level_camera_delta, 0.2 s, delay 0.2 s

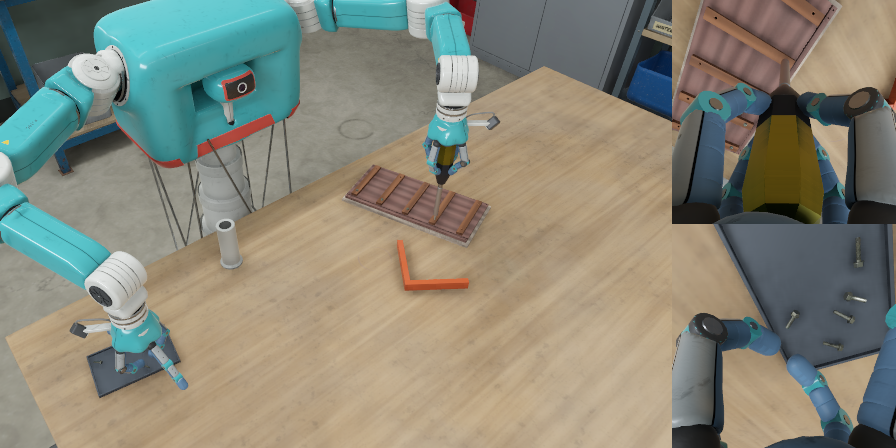R -338 873 586, 0 100 0, 59 0 81, 12, tips 0 -13 111, 96 0 109, 0 13 111, -96 0 109. L 226 733 973, 0 100 -1, 72 -1 -70, 26, tips 0 21 120, 21 0 121, 0 -19 120, -19 0 120. Base. Camera 903, 0 68 73, 100 0 0

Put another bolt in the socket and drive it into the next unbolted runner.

R500500500500500500501t500500500i500500500m500500500r500500500 L500505500500500500485t501475484i461505468m504532476r534505474
